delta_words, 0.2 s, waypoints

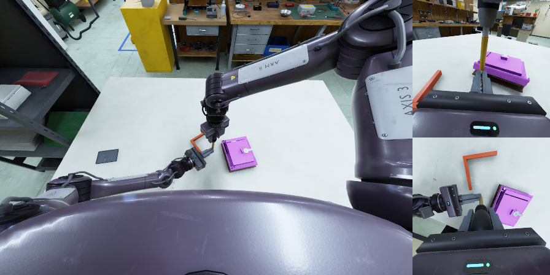R 36 548 312, 1 100 -2, 82 0 57, 34. L 26 679 306, 80 21 56, 57 0 -82, 2. Base. Head 0 60. Camera 758, 0 87 50, 100 0 0

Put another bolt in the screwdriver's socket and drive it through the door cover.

R left 1 down 1 tipaway 0 close 34 L up 1 tipaway 0 close 1 E500500
